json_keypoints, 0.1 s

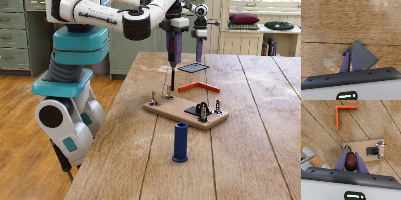R 431 -103 191, 5 4 -100, 64 -77 0, 32. L 541 461 37, 0 0 -100, 18 -98 0, 8. Base. Camera 485 -1640 619, -9 93 -36, 100 10 1
{"right": {"points": [425.4, -108.1, 311.0, 414.6, -83.4, 191.2, 448.2, -123.4, 191.3]}, "left": {"points": [541.1, 460.8, 156.7, 543.2, 447.2, 36.7, 538.1, 475.0, 36.7]}, "base": [0.0, 0.0, 0.000]}

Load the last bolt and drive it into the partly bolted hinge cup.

{"right": {"points": [425.1, -108.1, 311.8, 424.8, -95.7, 192.0, 437.6, -111.1, 192.1]}, "left": {"points": [542.1, 460.6, 158.7, 544.2, 446.6, 38.6, 539.0, 475.3, 38.8]}, "base": [-0.2, 0.0, 0.000]}
